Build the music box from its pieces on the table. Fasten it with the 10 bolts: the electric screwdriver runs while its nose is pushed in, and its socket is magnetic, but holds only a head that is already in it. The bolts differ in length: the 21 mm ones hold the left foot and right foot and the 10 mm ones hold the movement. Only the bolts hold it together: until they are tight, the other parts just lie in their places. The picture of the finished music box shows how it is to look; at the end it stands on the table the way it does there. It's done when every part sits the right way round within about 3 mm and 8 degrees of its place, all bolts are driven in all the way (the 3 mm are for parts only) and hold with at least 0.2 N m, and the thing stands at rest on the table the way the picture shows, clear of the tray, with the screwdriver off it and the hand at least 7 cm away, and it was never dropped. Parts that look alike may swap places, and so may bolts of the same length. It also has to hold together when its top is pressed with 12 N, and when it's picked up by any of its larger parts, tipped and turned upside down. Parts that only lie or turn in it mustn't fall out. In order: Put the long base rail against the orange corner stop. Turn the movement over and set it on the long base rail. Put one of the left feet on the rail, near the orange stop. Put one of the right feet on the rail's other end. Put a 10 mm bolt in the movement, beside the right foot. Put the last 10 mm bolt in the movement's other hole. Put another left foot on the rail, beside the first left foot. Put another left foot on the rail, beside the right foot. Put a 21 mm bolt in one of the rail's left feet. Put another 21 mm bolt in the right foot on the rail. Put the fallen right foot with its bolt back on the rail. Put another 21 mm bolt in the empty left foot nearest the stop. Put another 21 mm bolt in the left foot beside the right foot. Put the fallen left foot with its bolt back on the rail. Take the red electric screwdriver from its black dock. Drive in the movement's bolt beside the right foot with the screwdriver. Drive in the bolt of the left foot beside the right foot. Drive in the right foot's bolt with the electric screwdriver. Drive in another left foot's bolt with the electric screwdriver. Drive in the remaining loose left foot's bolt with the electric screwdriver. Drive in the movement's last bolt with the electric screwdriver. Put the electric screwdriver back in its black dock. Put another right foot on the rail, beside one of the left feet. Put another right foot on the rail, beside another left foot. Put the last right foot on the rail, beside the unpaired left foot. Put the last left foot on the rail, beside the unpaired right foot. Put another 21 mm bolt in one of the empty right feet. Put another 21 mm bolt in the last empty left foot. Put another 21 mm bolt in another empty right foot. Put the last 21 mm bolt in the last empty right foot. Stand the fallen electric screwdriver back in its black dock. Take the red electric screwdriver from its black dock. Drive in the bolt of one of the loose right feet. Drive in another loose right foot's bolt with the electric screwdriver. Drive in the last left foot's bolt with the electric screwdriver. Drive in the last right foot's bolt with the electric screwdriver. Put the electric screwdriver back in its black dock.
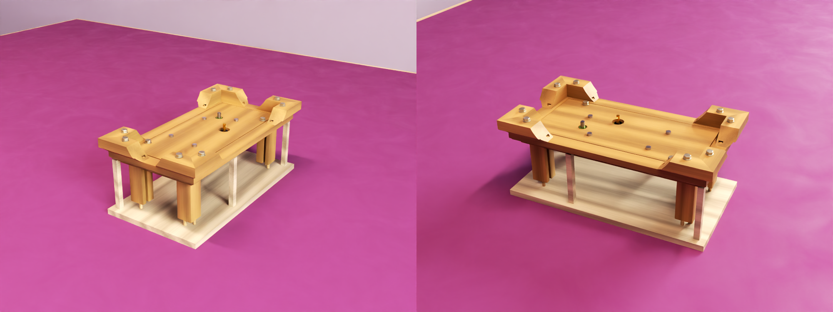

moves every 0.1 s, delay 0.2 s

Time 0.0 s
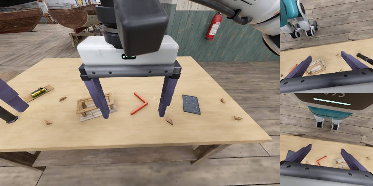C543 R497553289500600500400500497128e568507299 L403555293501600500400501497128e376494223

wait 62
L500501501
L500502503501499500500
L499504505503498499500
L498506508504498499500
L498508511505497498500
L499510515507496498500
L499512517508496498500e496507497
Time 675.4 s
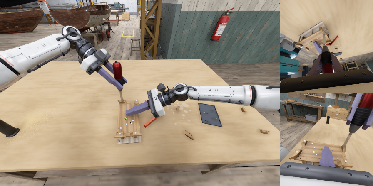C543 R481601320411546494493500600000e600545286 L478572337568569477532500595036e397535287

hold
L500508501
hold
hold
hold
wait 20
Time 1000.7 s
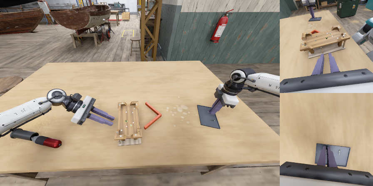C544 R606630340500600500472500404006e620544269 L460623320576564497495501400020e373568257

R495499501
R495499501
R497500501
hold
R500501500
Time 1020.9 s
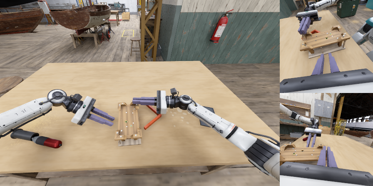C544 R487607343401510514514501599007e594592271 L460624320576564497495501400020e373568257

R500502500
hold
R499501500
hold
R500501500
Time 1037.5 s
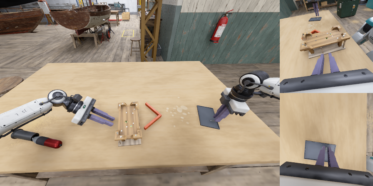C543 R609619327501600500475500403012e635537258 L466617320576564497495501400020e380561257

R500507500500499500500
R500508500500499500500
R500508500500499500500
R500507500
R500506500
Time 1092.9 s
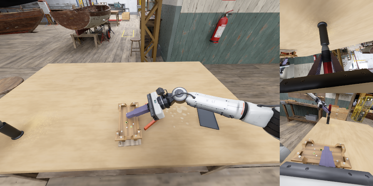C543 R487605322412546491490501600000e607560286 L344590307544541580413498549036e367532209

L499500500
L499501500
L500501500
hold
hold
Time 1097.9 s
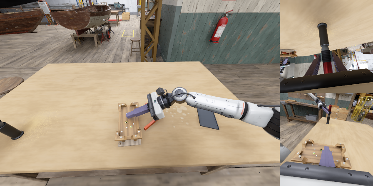C543 R487605322412546491490501600000e607560286 L344591308545540580413499549050e366533211

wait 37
L500500500500500500505
L500500500499500500500
R500501500 L500501500498500501500
R500502500 L501503501496500503500
R500503500 L502504502493500504497
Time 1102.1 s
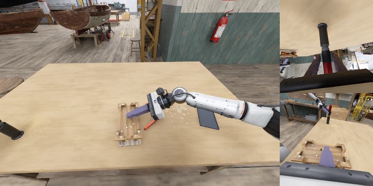C543 R487605322412546491490501600000e607560286 L344592308545542579413500549055e367533211

R500503500 L502504503491500505500
R500504500 L501505503490500505500
R500504500 L501506503490500506500
R500504500 L501506502490500506500
R500504500 L501505502491500505500
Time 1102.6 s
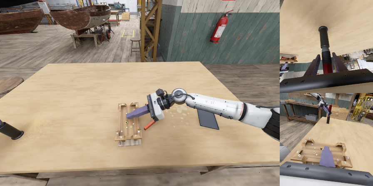C543 R487607322412546491490501600000e607561285 L345594309540558571413500549052e367531210

R500505500 L501504502492500505500
R501506500500500499500 L501504502493500504500
L500502502496500502500
L500501501498500501500
hold
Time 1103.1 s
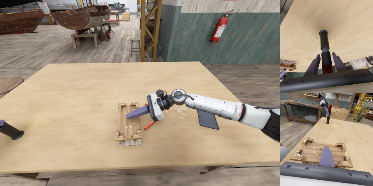C543 R487607322411546492491500600000e606562285 L345596310535570562413500549052e366530211

hold
L500500501500500500460
L500500501500500500460
L500501501500500500460
hold
L500500500500500500463
hold
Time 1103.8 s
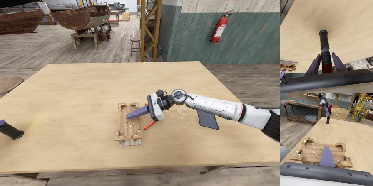C543 R487607322411545492491500600000e606562285 L345597310535571562413500549036e366530211

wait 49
L500499500
L500496500
L500489500
L500481500
L500474500
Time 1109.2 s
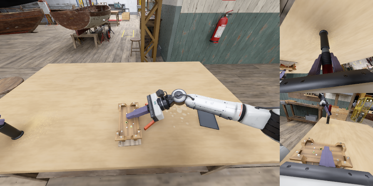C543 R487607322411545492491500600000e607562285 L345596310534571562413499549036e367530211

L500469500
L501467500
L501466500e500501498
L501465500
L502464501500501500500
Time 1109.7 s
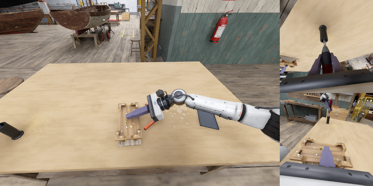C543 R487607322411545492491500600000e607562285 L345581310534571562413499549036e367529209

L509468502500503500500
L518474504500505499500
L531482507501509499500
L542490510501512500500
L548496510500513500500
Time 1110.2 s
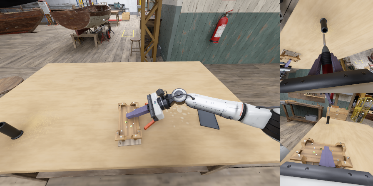C543 R487606322411545492491500600000e607562285 L351563311538571559416500554036e367528210

L551498509500514499500
L551500509500515499500
L551500510500515499500
L551499510500514500500
L551499510501514500500
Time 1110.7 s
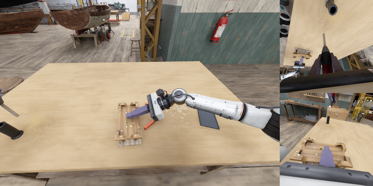C543 R487606322411545492491500600000e607562285 L377562317552571548433500574036e366530216

L550499510501515499500
L550499510500515499500e501508528
L550500510500514499500
L550500510501514499500
L550500509500514500500e506509534
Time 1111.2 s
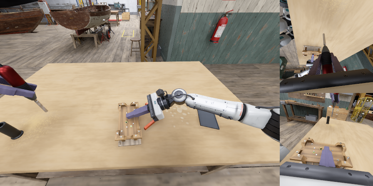C543 R487606322411546491491500600000e606561285 L405562322564570532456500590036e366535230

L550499509500514500500
R501506499 L550499509500514500500
L550500509500514499500
L549500510501514499500
L549500509501514499500
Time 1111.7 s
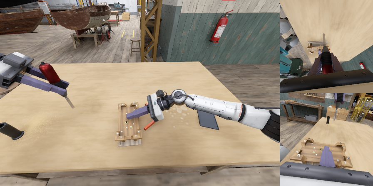C543 R487607322411545492491500600000e606562285 L433564327570570513482500598036e372541251

L549499509500514499500e524501541
L549499509500514500500
L549498510500514500500
L549498510500514499500
L549500509501514499500
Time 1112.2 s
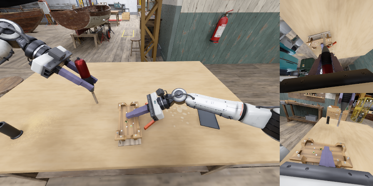C543 R487605322411545492491500600000e607561286 L460562333571570493509500600036e387541274

L548500509501514500500
L547499509500514500500
L546500509500513500500
L541503508501511500500
L533507507501509500500
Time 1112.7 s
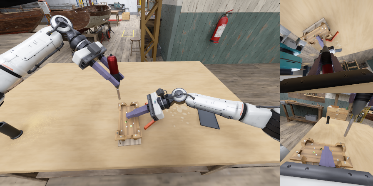C543 R487605322411545492491500600000e607561286 L486562338567569473536500593036e412538292

L520511505500506499500
L509514503
L502513502
L500508500501500500500
L500503500
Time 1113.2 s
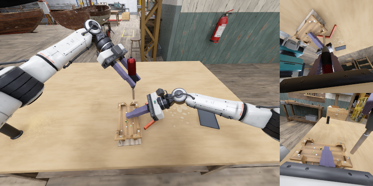C543 R487605322411545492491500600000e606561285 L499568340564569466547500588036e425538297

hold
hold
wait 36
L499500500
L499501500
L499503501499500500500
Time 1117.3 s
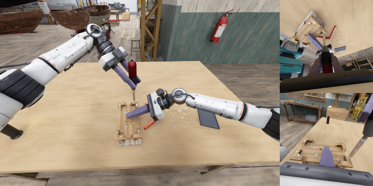C543 R487605322411545492491500600000e607561285 L499569340564569466547499588036e424539297

L498503501
L499503500
L499502500
L499502500
L500502500
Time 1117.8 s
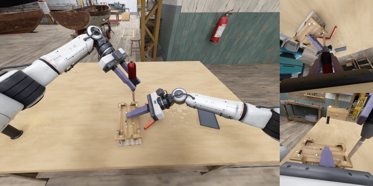C543 R487605322411545492491500600000e607561285 L498571340564569466547500588036e424540296

hold
L500501501
L500501501
L500502500
L500501500
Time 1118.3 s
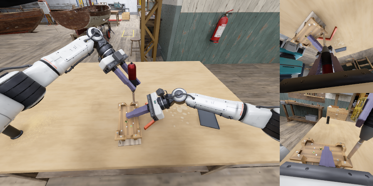C543 R487605322411545492491500600000e607561285 L498572340564569466547500588036e424540296

L499501500
hold
hold
L500501501
hold
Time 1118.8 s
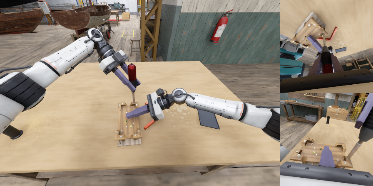C543 R487605322411545492491500600000e607561285 L499573340564569466547500588036e424541296

hold
hold
L499500500
L499498500
L500497500
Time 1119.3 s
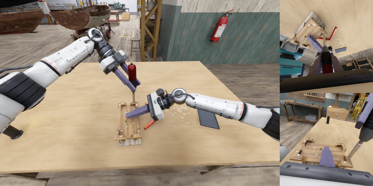C543 R487605322411545492491500600000e607561286 L498573341564569466547500588036e424541296

hold
hold
L500500500
L500502500
hold
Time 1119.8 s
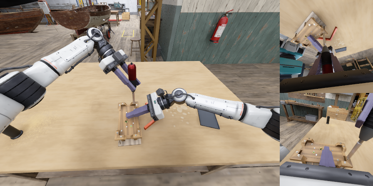C543 R487605322411545492491500600000e607561285 L499572340564569466547500588036e424540296

hold
hold
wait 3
L499500501
L499498501
L500496500
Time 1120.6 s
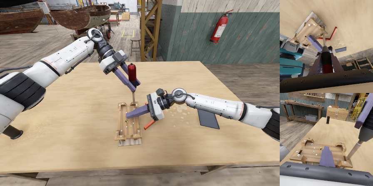C543 R487605322411545492491500600000e607561285 L498573340564569466547500588036e424541296

hold
L500499500
L500502501
L499503501
hold
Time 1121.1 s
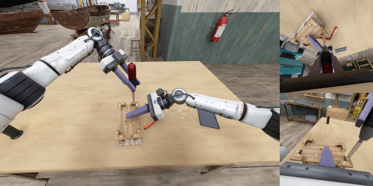C543 R487605322411545492491500600000e607561285 L498572340564569466548500588036e424540296

hold
L500501500
hold
hold
hold
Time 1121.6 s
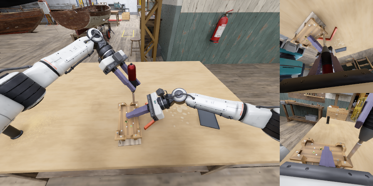C543 R487605322411545492491500600000e607561286 L498573340564569466547499588036e424541296

L500499500
L500497500
L500496500
hold
L500500500
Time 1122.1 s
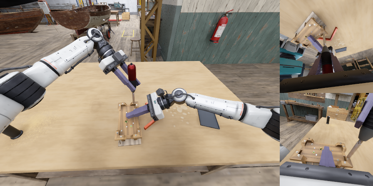C543 R487605322411545492491500600000e607561285 L498572340564569466547500588036e424540296

L500502500
L500503501
hold
hold
L500501500
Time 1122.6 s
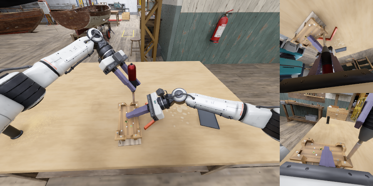C543 R487605322411545492491500600000e607561285 L498573340564569466547500588036e424541296

hold
hold
hold
L500499500
L500497500
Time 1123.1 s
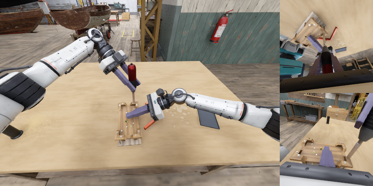C543 R487605322411545492491500600000e607561286 L498573340564569466547500588036e424541296

hold
hold
L500499501
L500501501
L500502500
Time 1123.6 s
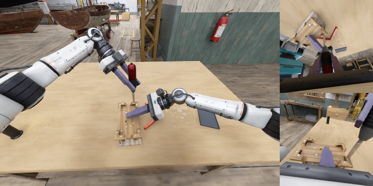C543 R487605322411545492491500600000e607561285 L498572340564569466547500588036e424540296

hold
hold
hold
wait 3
L500499501
L500497501
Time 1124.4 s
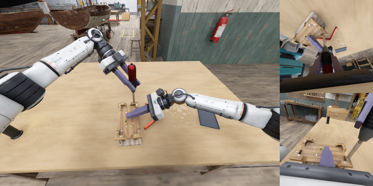C543 R487605322411545492491500600000e607561286 L498573340564569466547500588036e424541296

L500497500
hold
L499500501
L499502501
hold
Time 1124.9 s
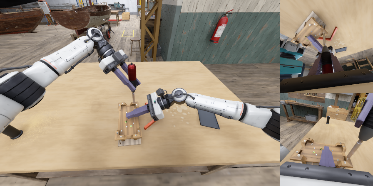C543 R487605322411545492491500600000e607561285 L498572340564569466547500588036e424540296

L500501500
hold
hold
hold
hold
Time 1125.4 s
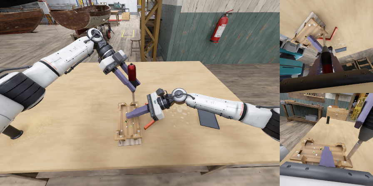C543 R487605322411545492491500600000e607561286 L498573340564569466547500588036e424541296

hold
L500500500
L500499500
L500497501
L500495501
L501493501
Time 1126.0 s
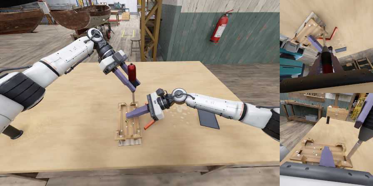C543 R487605322411545492491500600000e607561286 L498573340564569466547500588036e424541296

L501492501
L501494501
L501496501
hold
L500498501
